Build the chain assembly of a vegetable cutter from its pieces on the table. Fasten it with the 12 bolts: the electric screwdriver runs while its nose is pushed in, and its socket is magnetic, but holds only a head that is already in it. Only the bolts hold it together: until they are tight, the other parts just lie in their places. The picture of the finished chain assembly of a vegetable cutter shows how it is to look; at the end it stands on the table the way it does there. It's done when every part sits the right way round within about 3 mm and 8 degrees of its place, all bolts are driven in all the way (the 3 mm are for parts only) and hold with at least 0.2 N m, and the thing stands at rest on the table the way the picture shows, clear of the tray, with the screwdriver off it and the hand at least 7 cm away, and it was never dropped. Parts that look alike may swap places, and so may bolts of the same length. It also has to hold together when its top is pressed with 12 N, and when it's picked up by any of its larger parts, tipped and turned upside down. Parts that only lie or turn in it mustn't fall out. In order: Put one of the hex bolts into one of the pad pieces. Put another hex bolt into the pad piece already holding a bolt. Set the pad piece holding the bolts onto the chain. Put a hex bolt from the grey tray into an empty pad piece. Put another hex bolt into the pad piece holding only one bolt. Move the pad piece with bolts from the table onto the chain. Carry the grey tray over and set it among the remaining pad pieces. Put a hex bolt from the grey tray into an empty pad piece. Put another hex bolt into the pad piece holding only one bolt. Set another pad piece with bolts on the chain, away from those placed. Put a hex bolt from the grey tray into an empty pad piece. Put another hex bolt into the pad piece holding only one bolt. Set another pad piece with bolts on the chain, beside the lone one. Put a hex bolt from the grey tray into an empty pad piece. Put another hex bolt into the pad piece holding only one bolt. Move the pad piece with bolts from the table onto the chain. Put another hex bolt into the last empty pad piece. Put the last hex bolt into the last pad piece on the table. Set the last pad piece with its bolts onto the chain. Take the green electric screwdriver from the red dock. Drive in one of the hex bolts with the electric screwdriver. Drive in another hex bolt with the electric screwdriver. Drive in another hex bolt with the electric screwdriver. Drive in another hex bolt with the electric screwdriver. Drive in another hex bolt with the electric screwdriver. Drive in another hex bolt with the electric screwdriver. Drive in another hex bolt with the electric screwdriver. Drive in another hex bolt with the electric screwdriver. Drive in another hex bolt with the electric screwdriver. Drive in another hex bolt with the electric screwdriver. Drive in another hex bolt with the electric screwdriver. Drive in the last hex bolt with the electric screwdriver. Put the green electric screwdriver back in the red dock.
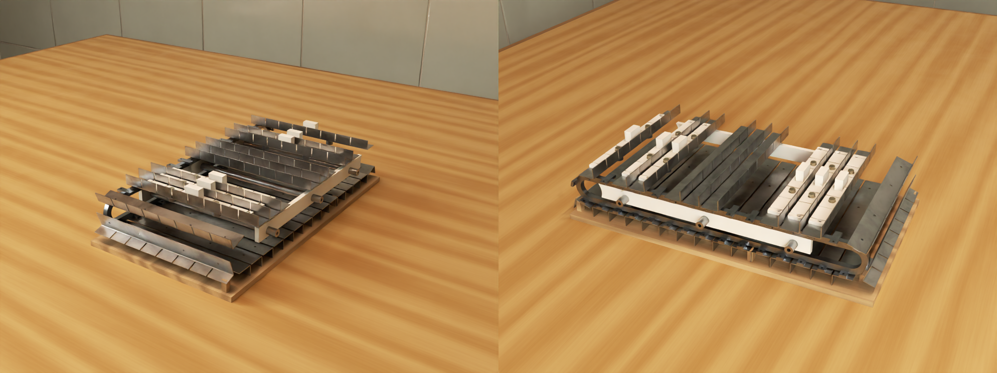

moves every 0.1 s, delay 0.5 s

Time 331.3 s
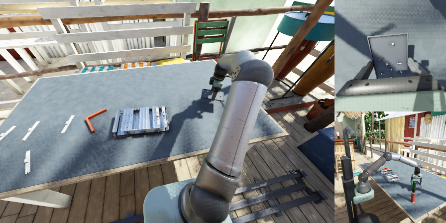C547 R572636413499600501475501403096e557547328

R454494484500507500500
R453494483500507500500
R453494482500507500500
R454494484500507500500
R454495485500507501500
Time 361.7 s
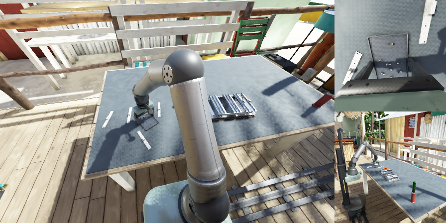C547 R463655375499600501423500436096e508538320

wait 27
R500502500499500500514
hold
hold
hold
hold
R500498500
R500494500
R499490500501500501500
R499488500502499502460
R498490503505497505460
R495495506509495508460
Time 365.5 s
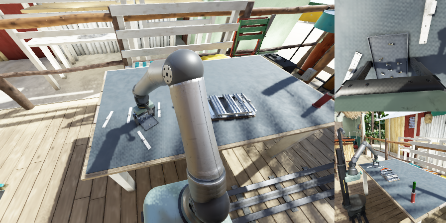C547 R464655375500600501423500436110e508538321

R492498509512490511460
R489499512513485514462
R488500515513483516500
R487500515513483518500
R490500512513487520500
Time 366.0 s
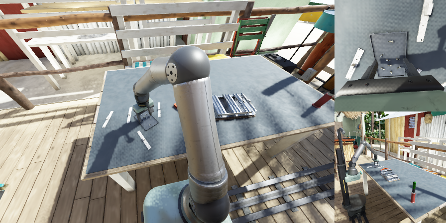C547 R463650376494600507425500433055e510535318

R494500509513493521500
R496500506512497521500
R496500504511499519500
R498500503508500515500
R499500501505500510500
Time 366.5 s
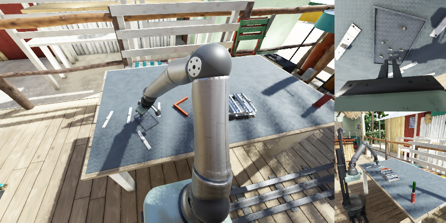C547 R456650383458587525448500414011e528536323

R500500501
hold
hold
hold
hold
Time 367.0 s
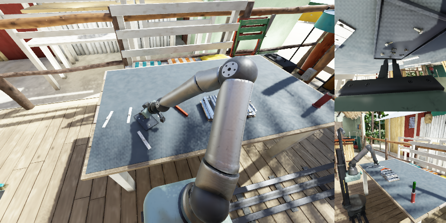C547 R455650386434565538450500413011e551549333

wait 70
R499501499
R498502498
R498504499
R499505500
R500504500
R501503500
hold
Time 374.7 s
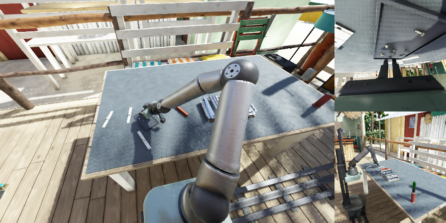C547 R454650385434564538450500413011e551550334

R500501500
hold
R500501500
hold
hold
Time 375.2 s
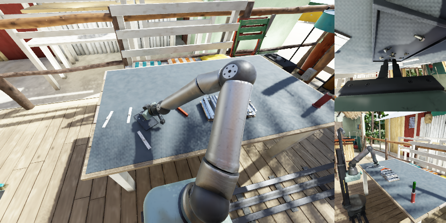C547 R454652385434564538450500413011e551551335

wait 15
R500501500500500500497
hold
R500501500500500500497
hold
hold
hold
hold
hold
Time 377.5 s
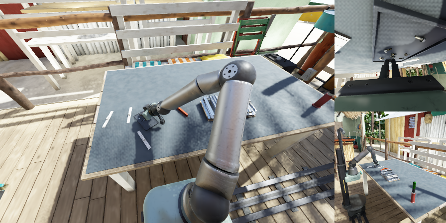C547 R454652385433564538450500413006e551551335

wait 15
R500499500
R499495499
R500491500499499498500
R502490501497500495500
R504491503493500489500
R505493504490500483500
R507494505488500479500
R507495505486500476500
R510495508487498475500
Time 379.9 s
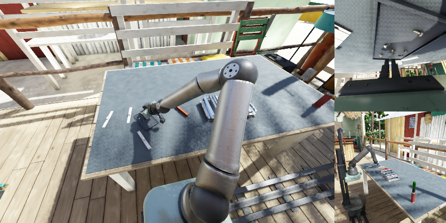C547 R454650385435566537451500413006e551549333

R514497511488493475500
R520499513490489477500
R522501515492486479500
R523501516493484481500
R523502517494484481500
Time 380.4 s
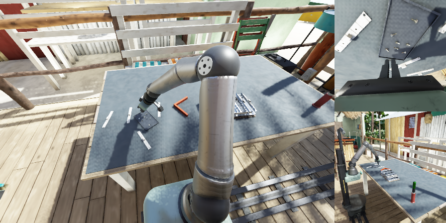C547 R458646388467593517452499412006e525537323

R523501517496483481500
R522501517497483481500
R521503516499485481500
R519504513500487480500e484515509
R514504509500490482500
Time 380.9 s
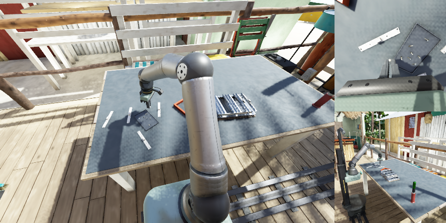C547 R470646396503600499477500403006e515546332

R509506506500495486500
R504507503501498491500
R501508501
R501506501500500498500
R500504500500500499500
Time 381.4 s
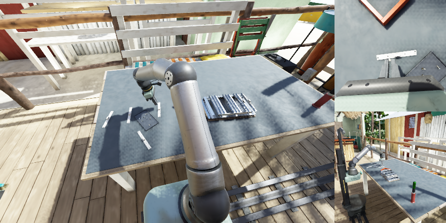C547 R480647403535594501502500400006e508553337

hold
hold
hold
hold
hold
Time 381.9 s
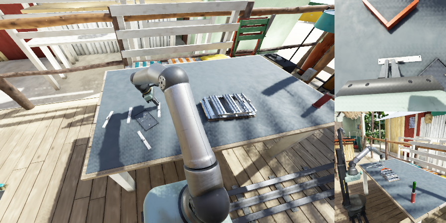C547 R482651405546589502505500400006e503558339

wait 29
R500502500
R500505500
R500506500
R500505501
R500503500
R500502500
R499501500
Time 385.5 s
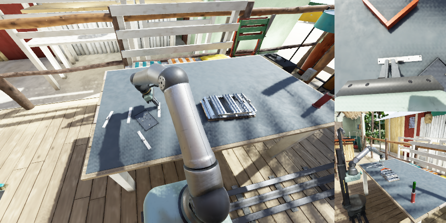C547 R482651405546589502505500400006e503558339

R499501500
hold
R500501499
R501501499
hold
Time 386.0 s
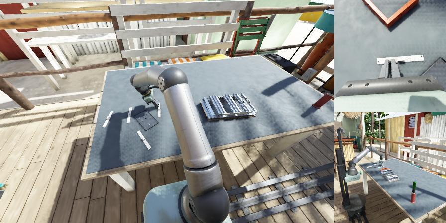C547 R482653405546589502505500400006e502559340

R501500501
R500500502
hold
R499501501
R498501500
R499501498
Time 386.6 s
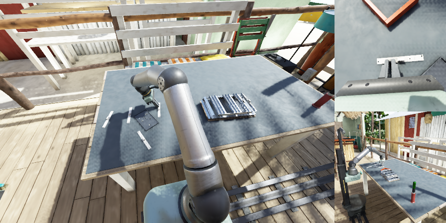C547 R482653405546589502505500400006e503559340

hold
R501500499
R502500500
R502500500
hold
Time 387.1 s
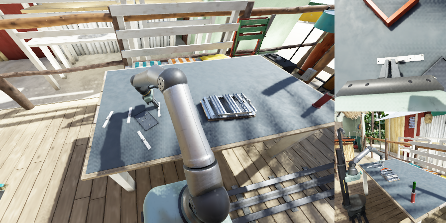C547 R481654405546589502505500400006e502560340

hold
hold
hold
hold
hold
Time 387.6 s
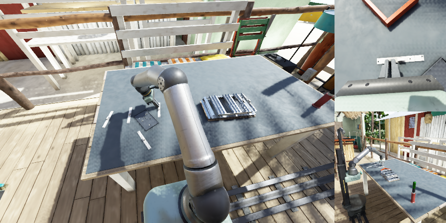C547 R482654404546589502505500400006e503559340

hold
hold
hold
hold
hold
hold
hold
hold
hold
hold
hold
hold
hold
hold
R500500499
R500500498
R500500498
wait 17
R500500500500500500504
hold
hold
hold
R500498500
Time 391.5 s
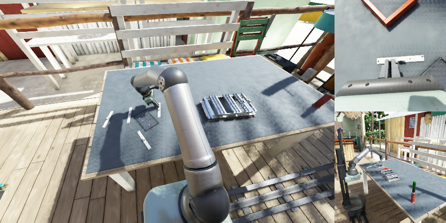C547 R482654404546589502505500400006e503559339

R500495500
R500491500
R500489499499500502500
R498490498499500505500
R496494496500501511500
R492497492500503516500
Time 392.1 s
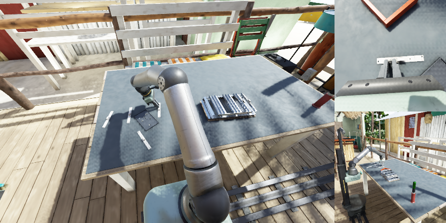C547 R482653404546589502505500400010e503559339

R487498487499505520500
R482499484500506523500
R480499482501507524500
R478500481501507525500
R478501482501507525500
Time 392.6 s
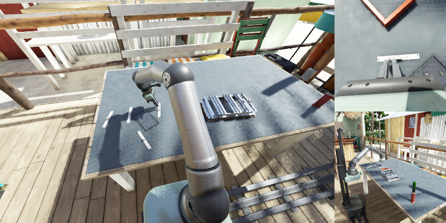C547 R480649402532595501503500400010e509552337

R481501483502506526500
R484502486503504528500
R488502489503502529500
R492503492503501529500
R495503495504500528500
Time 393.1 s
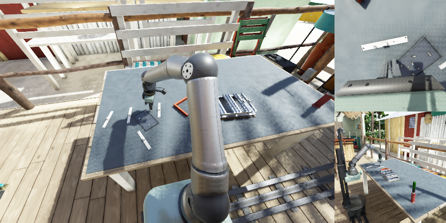C547 R470648393492600501491500400010e521545332

R496501497504500525500
R497500497503500520500
R498501498502500514500
R498502500501500508500
hold
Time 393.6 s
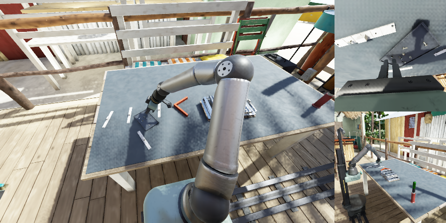C547 R463650387444583508485500401010e545546332

R500500499500500501500
hold
R500500500
hold
hold
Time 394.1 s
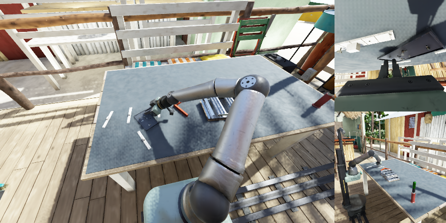C547 R462650386424564511485500401010e570564337

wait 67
R500501500
R500503500
R500504500
R500504500
R500504499
R499503499
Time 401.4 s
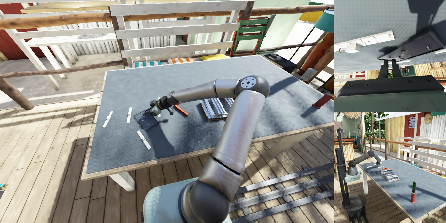C547 R462650386424564511485500401010e570565337

R500503500
hold
R500502500
hold
hold
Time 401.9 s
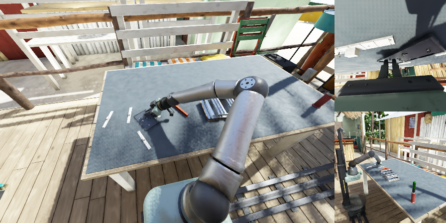C547 R462652386424564511485500401010e570566338

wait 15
R500502500499500500497
hold
R500502500500500500497
hold
hold
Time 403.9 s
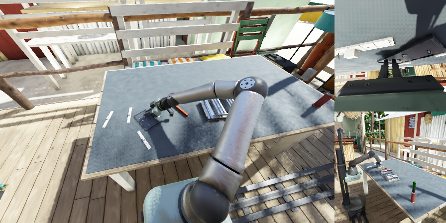C547 R462652386424564511485500401010e571567338

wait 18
R500501500
R500497500
R500493500499500498500
R501491500499500494500
R502493500499500490500
R503495500498500484500
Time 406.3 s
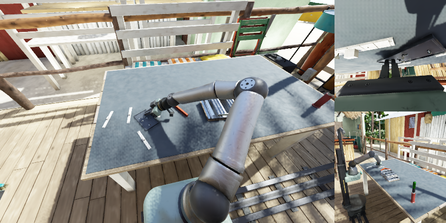C547 R462652386423563511485500401006e571567338

R504497501496500478500
R505497501496500473500
R507496502496500471500
R511496503497498471500
R516498504497496471500
